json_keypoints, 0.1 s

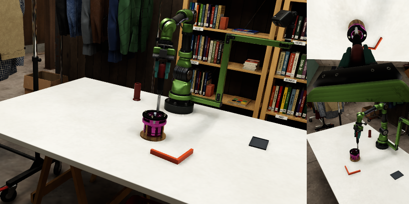R 381 40 280, 21 6 -98, -28 96 0, 35. Camera 1676 620 633, -86 -40 -32, -45 89 9
{"arm": {"points": [356.1, 32.5, 397.3, 388.5, 13.8, 280.0, 373.1, 66.5, 280.2]}}

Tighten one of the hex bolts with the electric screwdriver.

{"arm": {"points": [356.0, 32.4, 389.6, 382.9, 30.0, 272.2, 377.3, 49.2, 272.3]}}
